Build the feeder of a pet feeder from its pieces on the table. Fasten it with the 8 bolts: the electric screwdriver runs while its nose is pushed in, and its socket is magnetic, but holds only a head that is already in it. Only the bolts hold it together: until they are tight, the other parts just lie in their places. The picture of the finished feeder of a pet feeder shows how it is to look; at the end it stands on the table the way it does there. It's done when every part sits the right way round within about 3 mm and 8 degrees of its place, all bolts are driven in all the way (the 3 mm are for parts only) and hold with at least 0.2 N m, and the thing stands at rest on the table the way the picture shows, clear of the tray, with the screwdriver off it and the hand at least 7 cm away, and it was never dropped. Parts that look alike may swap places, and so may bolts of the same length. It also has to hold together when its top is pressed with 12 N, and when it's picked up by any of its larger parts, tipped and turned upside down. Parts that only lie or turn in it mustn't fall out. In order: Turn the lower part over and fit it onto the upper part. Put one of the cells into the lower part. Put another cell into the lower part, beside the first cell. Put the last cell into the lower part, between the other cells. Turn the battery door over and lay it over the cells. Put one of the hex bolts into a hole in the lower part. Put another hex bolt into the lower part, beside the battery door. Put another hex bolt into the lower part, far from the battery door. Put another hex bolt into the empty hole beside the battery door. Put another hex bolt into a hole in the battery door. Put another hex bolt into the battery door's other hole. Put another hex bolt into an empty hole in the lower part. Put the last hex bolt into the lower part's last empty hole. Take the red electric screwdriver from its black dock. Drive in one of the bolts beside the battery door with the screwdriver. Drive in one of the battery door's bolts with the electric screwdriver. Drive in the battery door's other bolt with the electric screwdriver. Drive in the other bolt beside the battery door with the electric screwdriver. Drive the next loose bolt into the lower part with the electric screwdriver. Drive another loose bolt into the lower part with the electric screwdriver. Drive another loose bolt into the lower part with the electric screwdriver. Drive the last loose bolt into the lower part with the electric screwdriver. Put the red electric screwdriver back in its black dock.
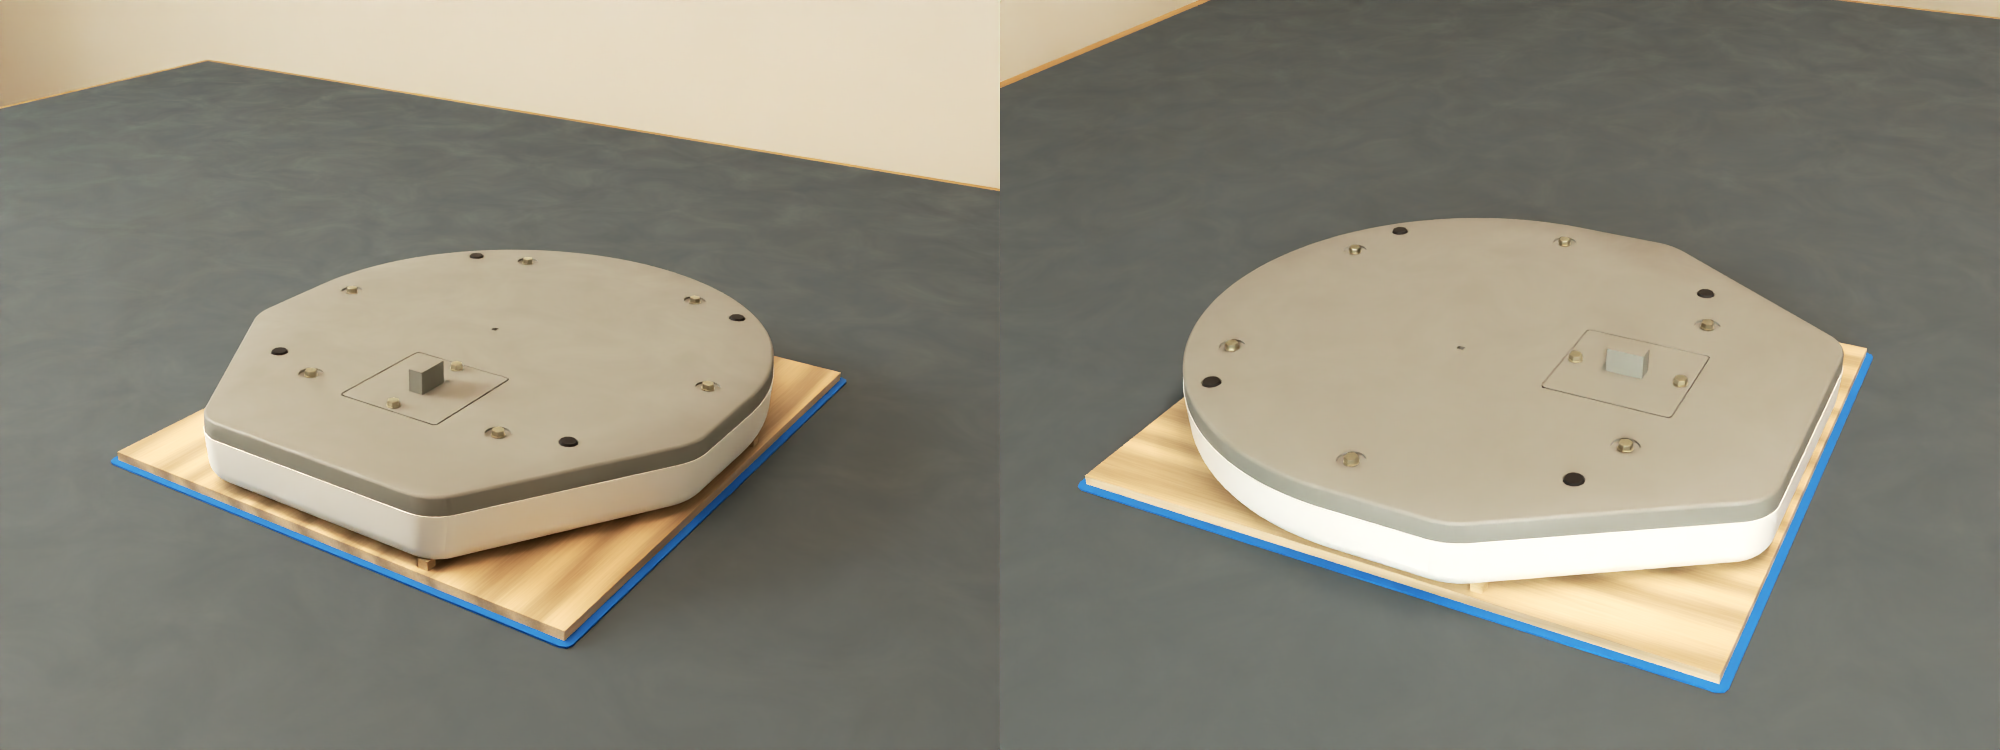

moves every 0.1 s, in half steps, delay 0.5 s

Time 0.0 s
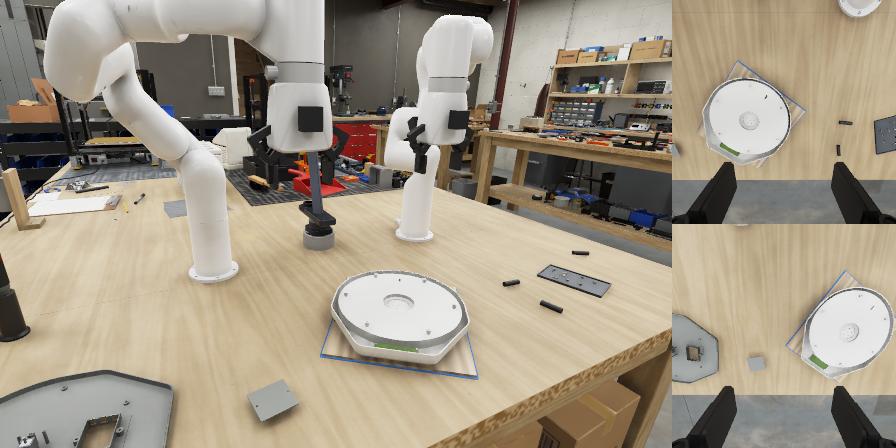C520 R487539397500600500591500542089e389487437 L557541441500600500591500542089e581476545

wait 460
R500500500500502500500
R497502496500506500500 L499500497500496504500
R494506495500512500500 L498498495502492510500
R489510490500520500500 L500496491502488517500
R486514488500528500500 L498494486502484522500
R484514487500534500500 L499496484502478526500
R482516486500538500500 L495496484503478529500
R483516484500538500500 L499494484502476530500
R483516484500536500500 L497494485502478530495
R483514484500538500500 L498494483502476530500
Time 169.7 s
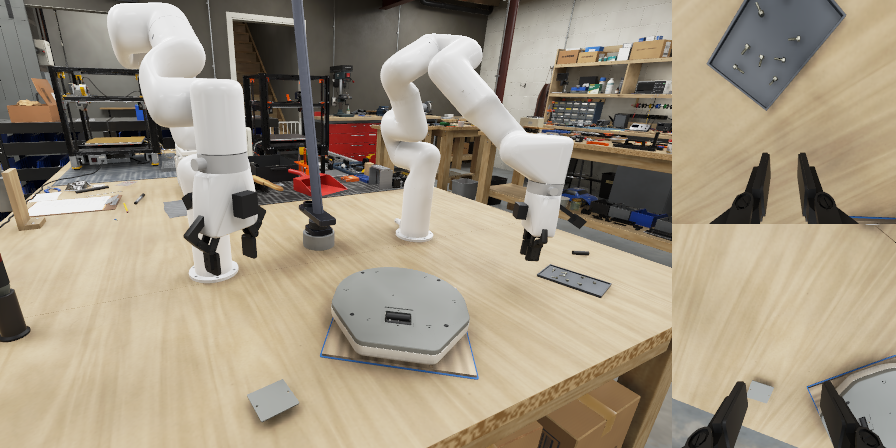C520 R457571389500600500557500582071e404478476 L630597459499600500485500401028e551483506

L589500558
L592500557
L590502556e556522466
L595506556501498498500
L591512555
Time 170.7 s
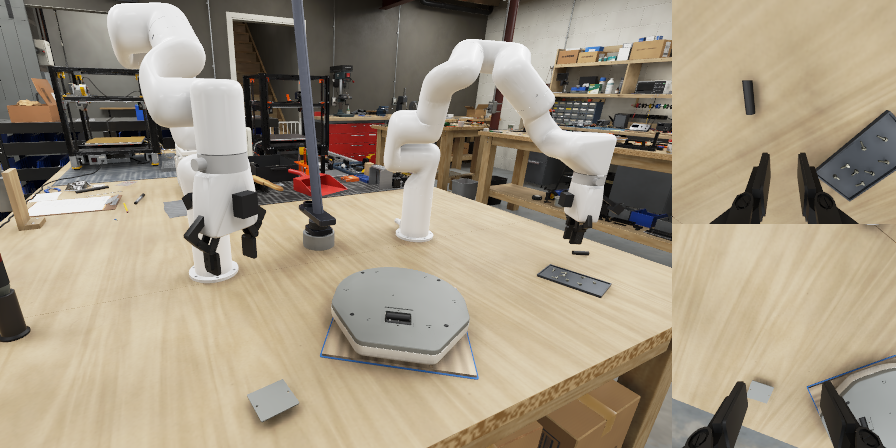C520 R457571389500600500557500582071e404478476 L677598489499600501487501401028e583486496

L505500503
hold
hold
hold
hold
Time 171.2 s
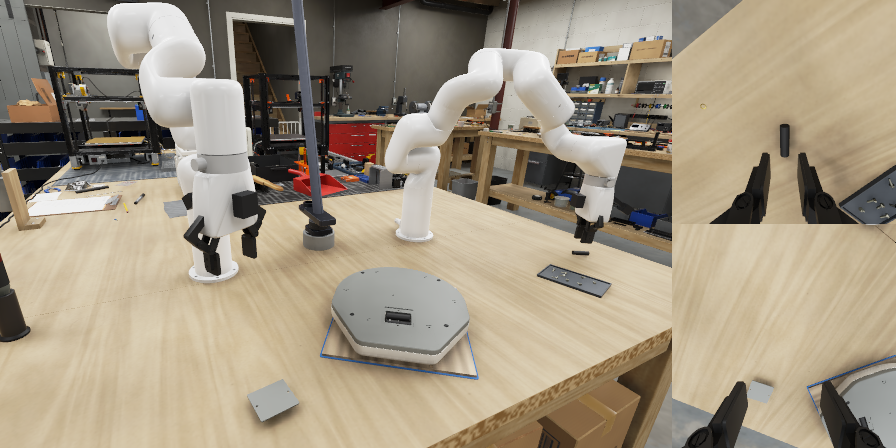C520 R457571389500600500557500582071e404478476 L691601498499600500488500401028e597492492

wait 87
L500502500
L501508498
L499518497
L499530497
L500538500
L500538500
L500530496
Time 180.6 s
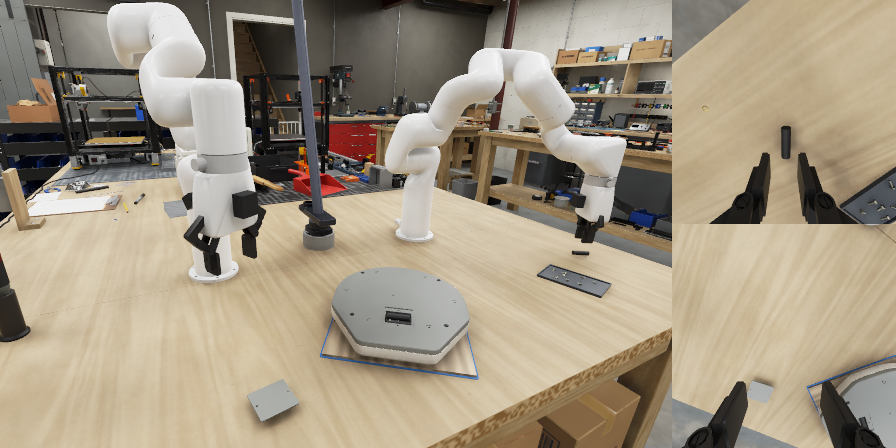C520 R457571389500600500557500582071e404478476 L692601498500600500488500401028e597492493

L501522498
L501512498e501510489
L500506500
hold
hold
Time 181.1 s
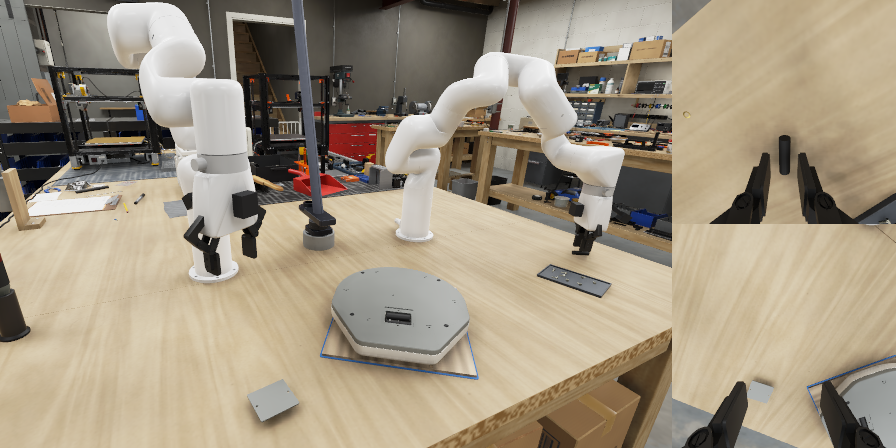C520 R457571389500600500557500582071e404478476 L691608497499600500488500401028e600496490

L499500502500500500472
hold
hold
hold
hold
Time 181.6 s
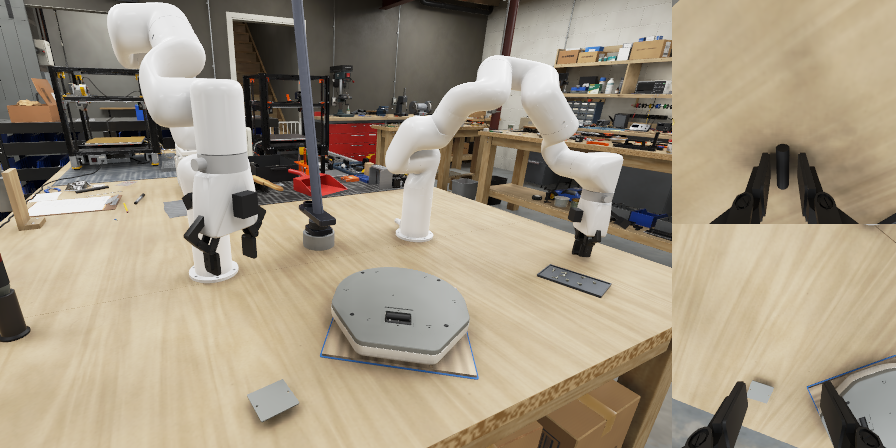C520 R457571389500600500557500582071e404478476 L692612497500600500488500401028e601498489

hold
hold
hold
hold
hold
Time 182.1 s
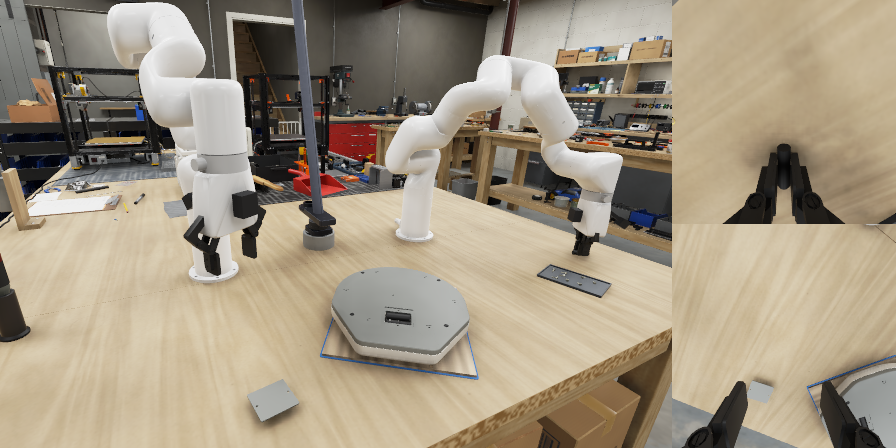C520 R457571389500600500557500582071e404478476 L691612497500600500488500401013e601498489

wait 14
L500496500
L500488500
L498476499
L492462498500502500500
L486454493500508500500
L474456482500518500500
L458468473502526501500
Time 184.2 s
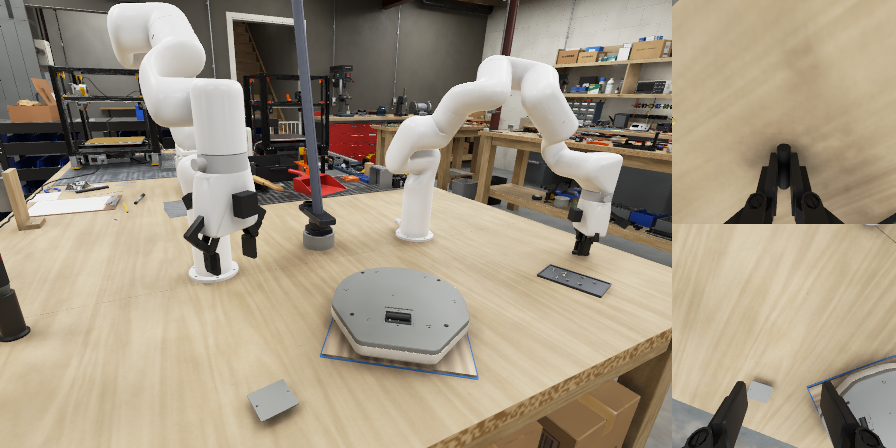C520 R457571389500600500557500582071e404478476 L691611497500600500488500401012e601497489

L445476467502532501500
L440480464500534500500
L435486461500536500500
L434488458502538501500e458472537
L435492457502540501500
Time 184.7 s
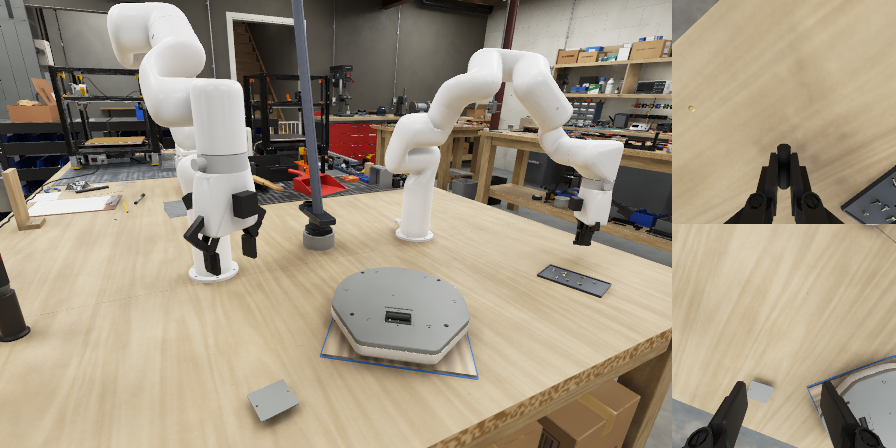C520 R457571389500600500557500582071e404478476 L688602495500600500482500402012e595491493

L435496457502538501500
L435498461500536500500
L433498460499538502500
L436498462500536500500e491484552
L434498458500538500500e505486564
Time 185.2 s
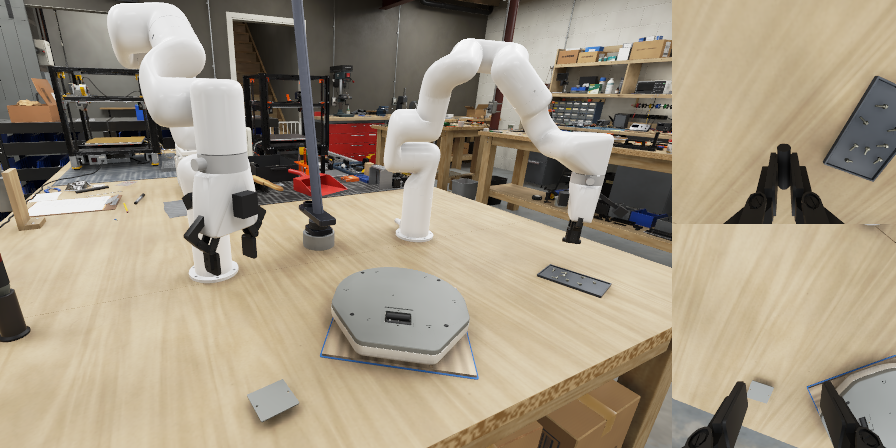C520 R457571389500600500557500582071e404478476 L673597485500600500452500412012e583482502

L431502459502538501500
L433502460501538503500e546494585
L434500458500538500500
L436498458498538499500
L438500459499538502500
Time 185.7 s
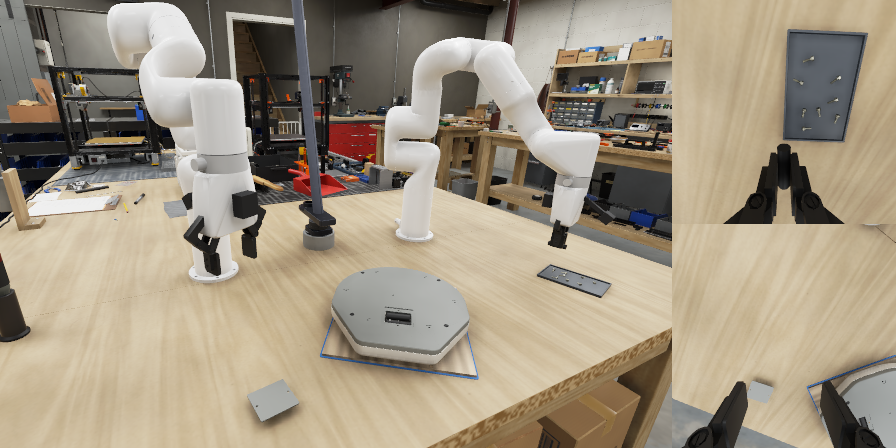C520 R457571389500600500557500582071e404478476 L656596475500600500425500434012e578477515

L437502460501538503500
L437500460500536500500
L435500461500536500500
L434500458500538500500
L435502461500538500500
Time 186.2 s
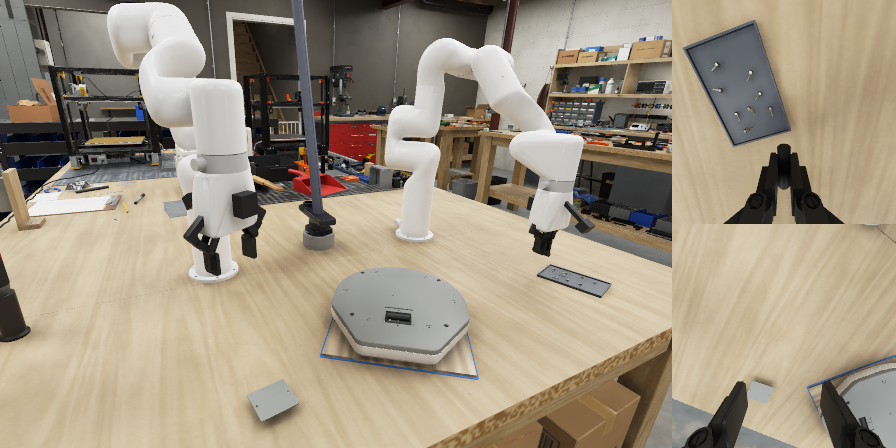C520 R457571389500600500557500582071e404478476 L638596464501600500407501463012e585476532

L436500462500538500500
L437500460500538500500
L436498458499538502500
L437498460499536502500
L436498459498538499500
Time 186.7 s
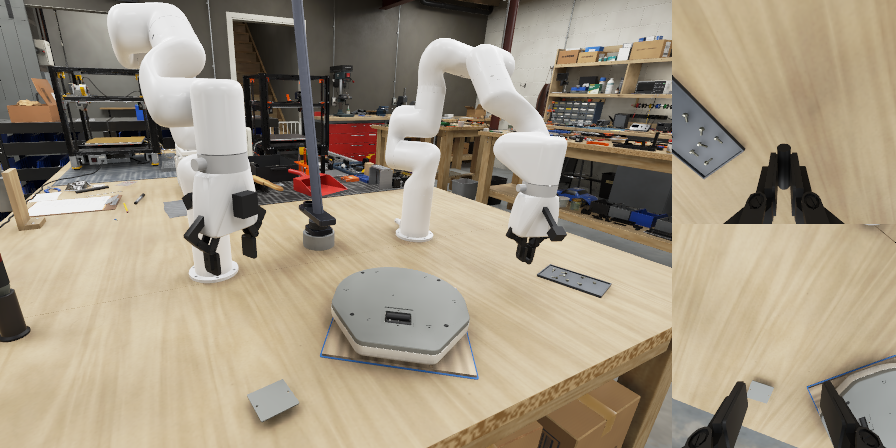C520 R457571389500600500557500582071e404478476 L622597453500600500400500497012e584476531

L433500460500538500500
L434500458500538500500
L436498459500536500500
L435498461500536500500
L431496459500538500500e452508475
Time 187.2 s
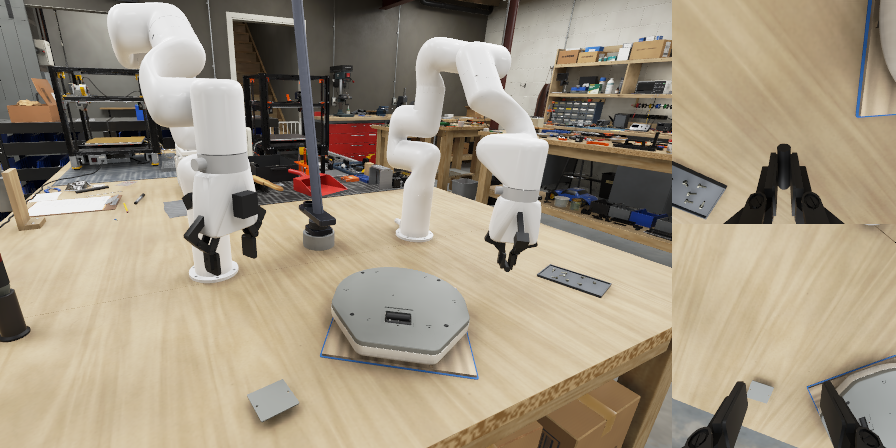C520 R457571389500600500557500582071e404478476 L605596442500600500405500531012e579475525

L434498458500538500500
L436498458499538502500
L440500459499536502500
L438498459498538499500
L437498460498538499500
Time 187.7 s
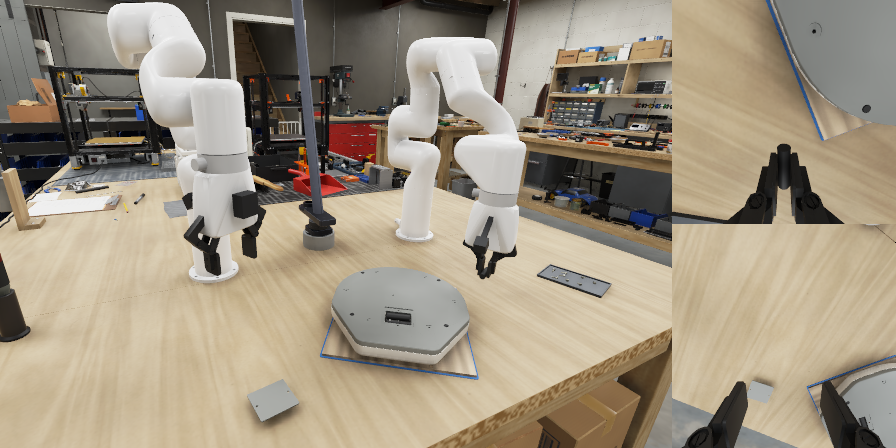C520 R457571389500600500557500582071e404478476 L587596432500600500421500561012e569476517

L436496462500536500500
L435496461500536500500
L434496458500538500500e466520475
L436498459500538500500
L436496458500538500500
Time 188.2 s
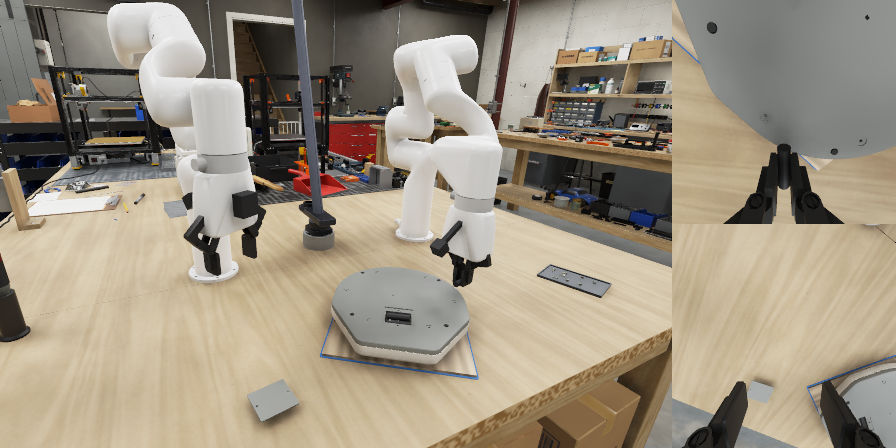C520 R457571389500600500557500582071e404478476 L570596421500600500447500584012e558480510

L435496457499538502500
L434498458499538502500
L437502460500536500500
L442504465500532500500
L455510474500526500500
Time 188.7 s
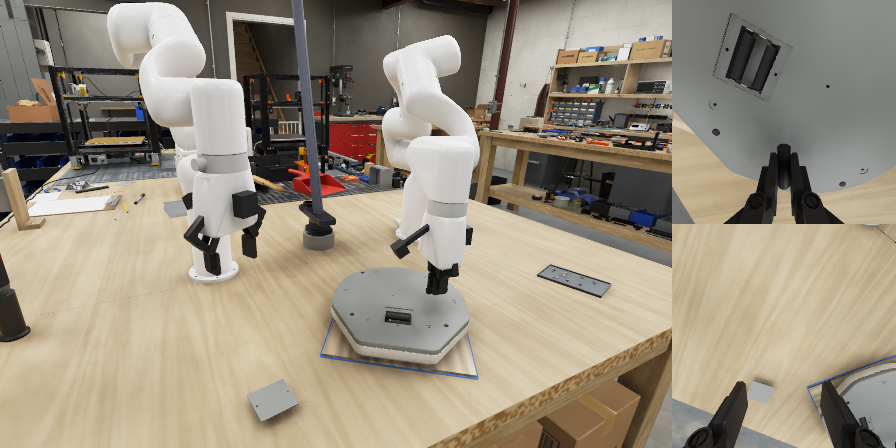C520 R457571389500600500557500582071e404478476 L553595410501600500478500597012e550484504

L472516481500518500500
L486516488e486514488
L496512495499504502500
hold
hold
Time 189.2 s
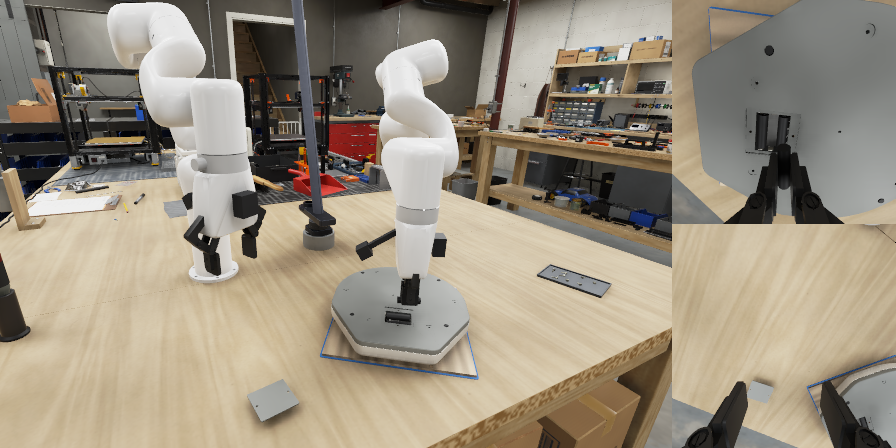C520 R457571389500600500557500582071e404478476 L537595400501600500511500599012e544490496

hold
hold
hold
hold
hold
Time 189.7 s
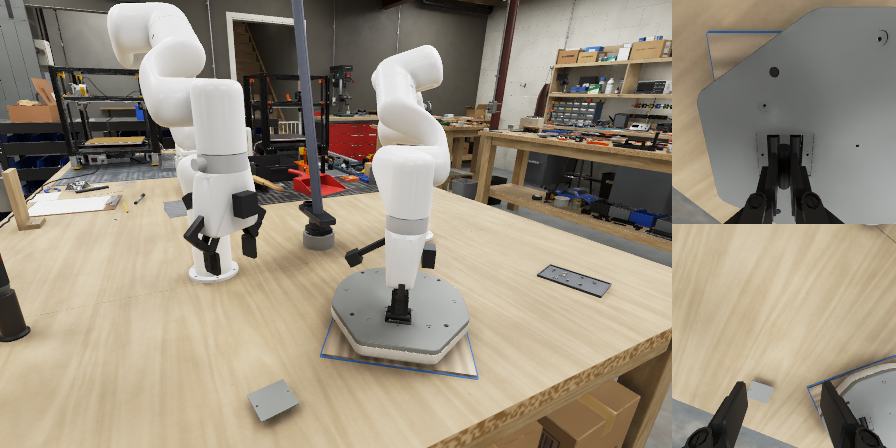C520 R457571389500600500557500582071e404478476 L533598397500600500520500598012e542493494

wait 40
L500502500
L500506500
L499510502501500498500
L501512503
L500512500
L502512501
L500510500
hold
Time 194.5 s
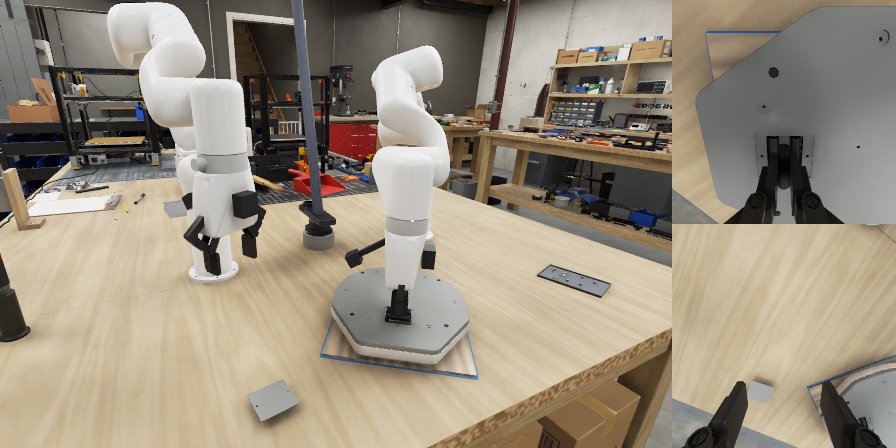C520 R457571389500600500557500582071e404478476 L533599397500600500520500598012e542493493

hold
hold
hold
hold
hold
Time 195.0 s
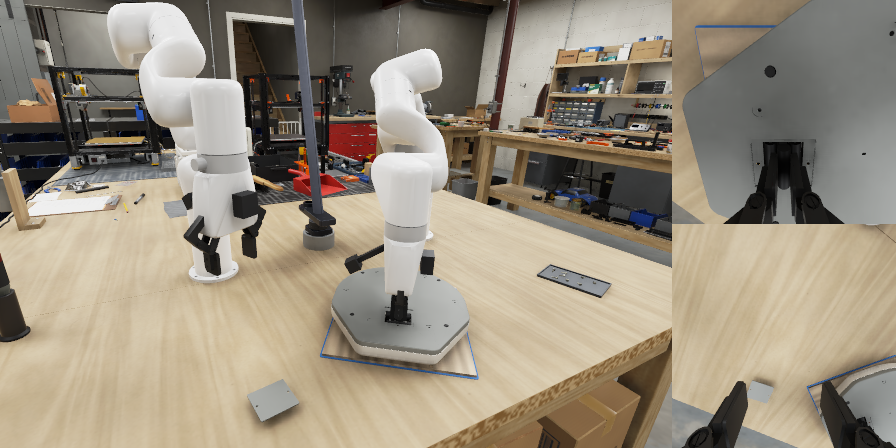C520 R457571389500600500557500582071e404478476 L533602397501600500520500598012e541494493

hold
hold
hold
L500500500500500500515
L500500500500500500505
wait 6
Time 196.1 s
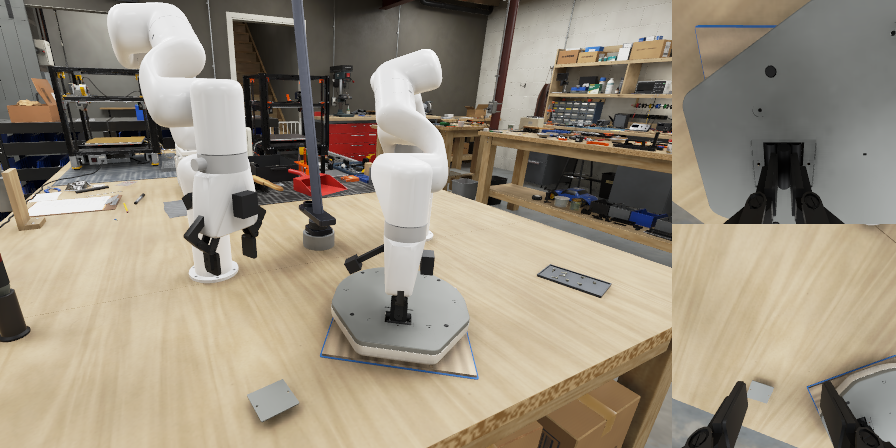C520 R457571389500600500557500582071e404478476 L533602397501600500520500598014e541494492

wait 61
R501502498500498500500 L500496500
R503504495500494500500 L500490500
R507510488500488500500 L502478501
R511516479500480500500 L505468503
R516522474500474500500 L514462512
R519526469500468500500 L531462527
R521526464500466500504 L548466541
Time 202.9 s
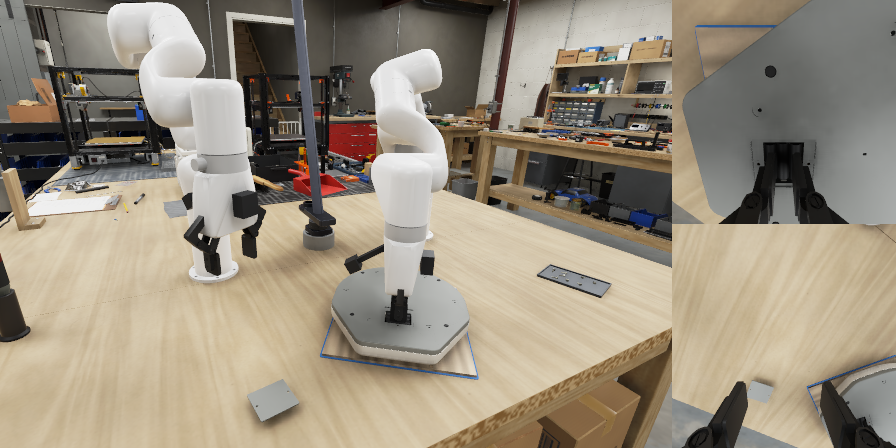C520 R457571389500600500557500582071e404478476 L533602397501600500520500598017e541494493

R522528462500464500500 L567470553
R523526465498464499500 L576476562e546460554
R521530464498464499500 L583478566
R521528464498464499500 L578478566
R521528464498464499500 L578476566
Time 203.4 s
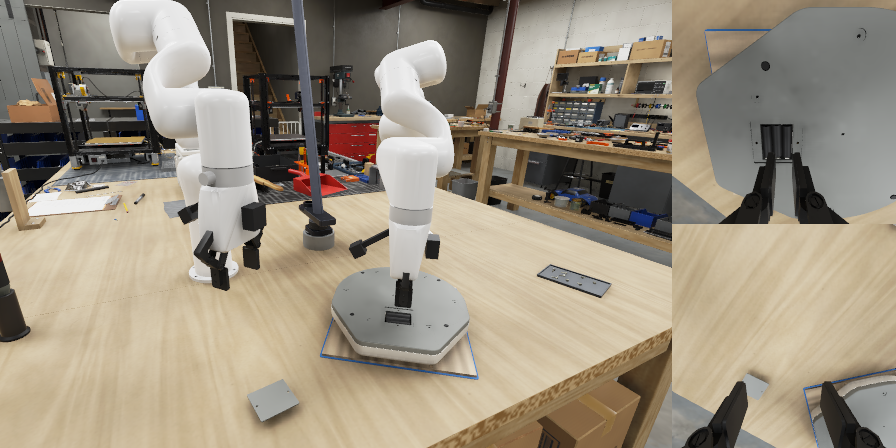C520 R460576383500600501540500592071e410476468 L536594400501600500520500598017e545490497

R523526465498464499500 L578474566
R524526463500464500500 L581474565
R522526462500466500500 L582476568
R522528462498466499500 L577476568
R521528464498466499500 L577474568
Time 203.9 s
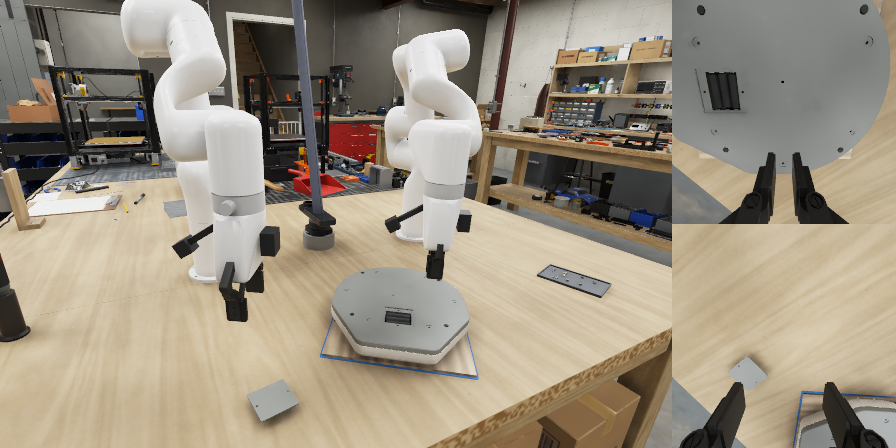C520 R466583373499600501508499600075e421475457 L555587416500600500520500598017e559479511

R523526465498464499500 L578472566e567516583
R520524466500466500500 L578474562
R519522469500470500500 L578476562
R517520477498474499500 L577476563
R510514485499484497500 L572476560
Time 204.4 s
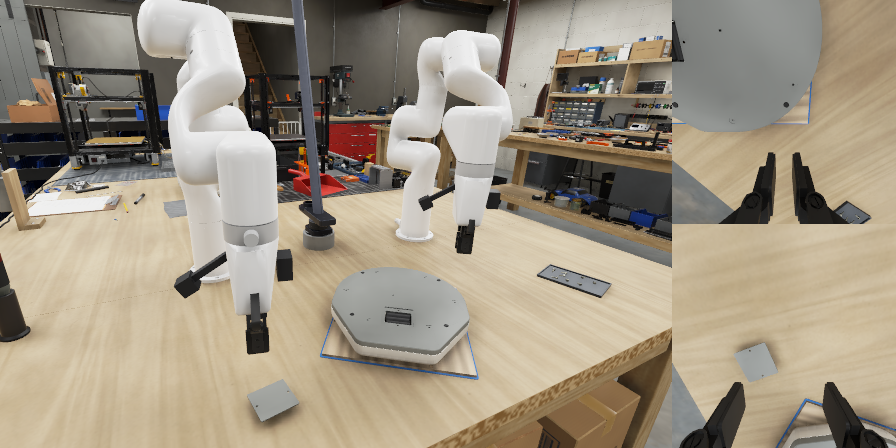C520 R472590364499600500476499597075e433477447 L576580433500600499520500598017e581475530

R503508490500492500500 L559482551
R505502496500496500500 L542486536
L526492520
L511496508
hold
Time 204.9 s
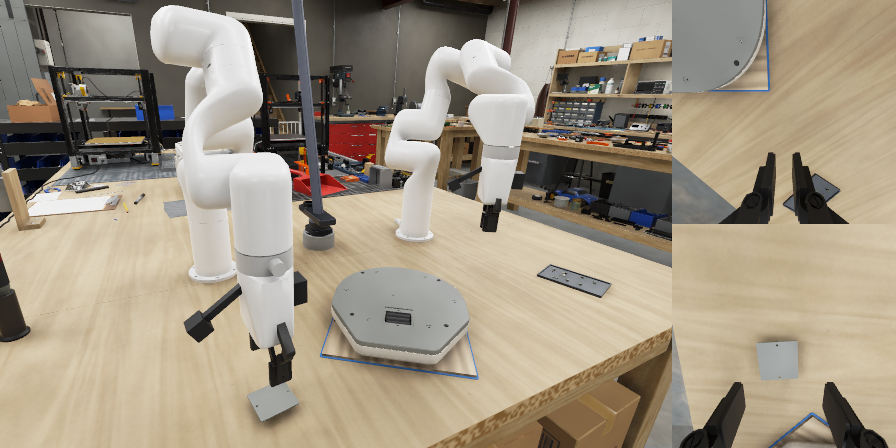C520 R477597356499600500449500586075e442482439 L596574450500600499520501598017e594481553

hold
hold
hold
hold
hold
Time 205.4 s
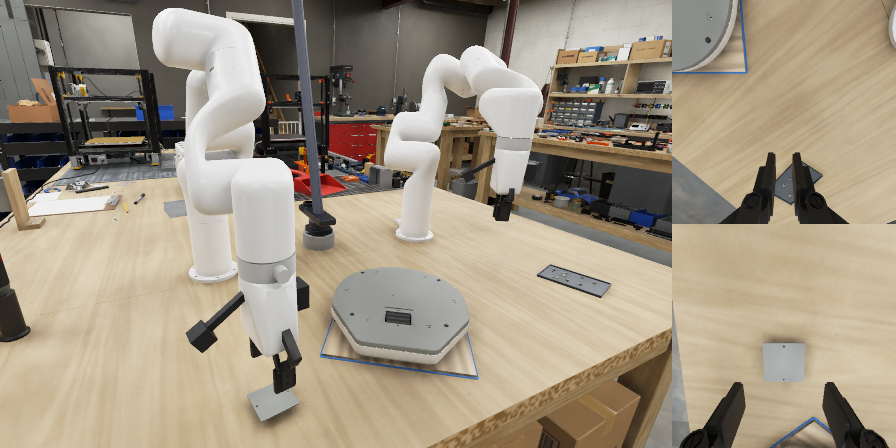C520 R478598354500600500445499584075e443482438 L606571459500600500520500598017e595485563

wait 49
R500502500
R500510500
R500522500
R499536502e521510491
R499542502497500501500
R499546502
R500538500
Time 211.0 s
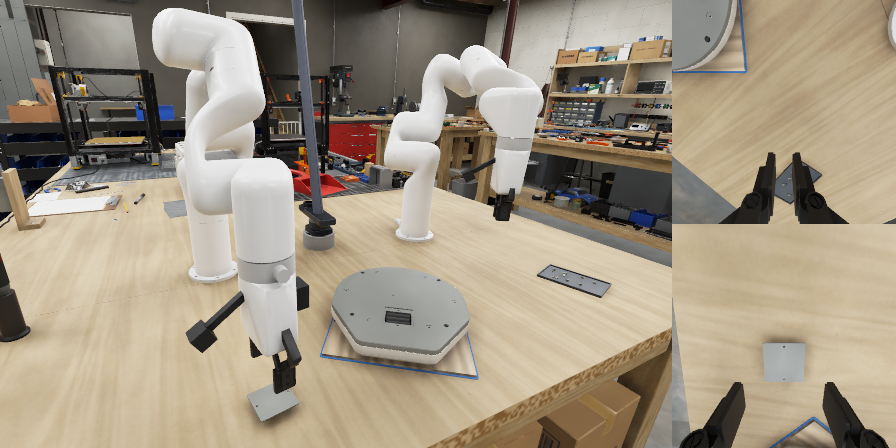C520 R478598354500600500445500584075e443482438 L606571459501600500520500598017e595485562

R501530498
R499518497
R499512497
hold
R500502500
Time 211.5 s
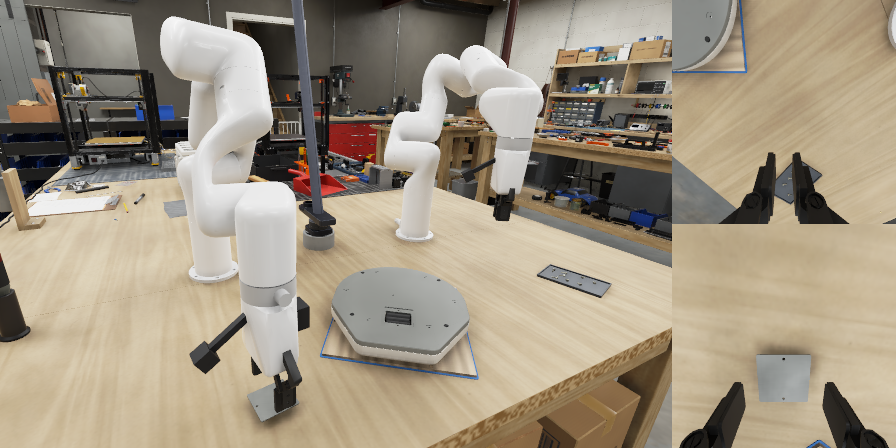C520 R478608354499600499445500584075e447485435 L606571459501600500520500598017e595485562

R500500500500500500460
R500500500500500500460
R500500500500500500460
hold
R500500500500500500460
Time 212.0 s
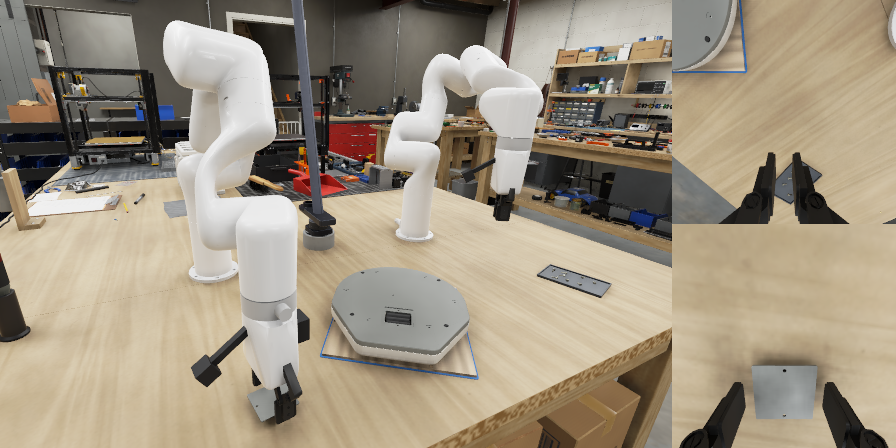C520 R478611354499600499445500584075e449487433 L606571459501600500520500598017e595485562

R500500500500500500460
R500500500500500500490
R500500500500500500490
R500500500500500500490
hold
hold
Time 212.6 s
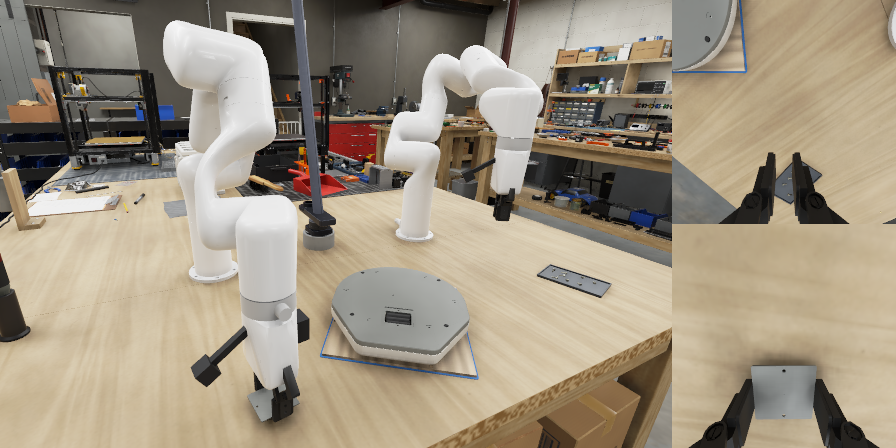C520 R478611354499600499445500584057e449487433 L606571459501600500520500598017e595485562

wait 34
L500500500499498502500
R500494500 L498498499499496502500
R500484500 L497498496501490503500
R498468499 L490498493500482504500
R499458502501500498500 L487500491499474506500
R503452506505502496500 L482498491498468508500
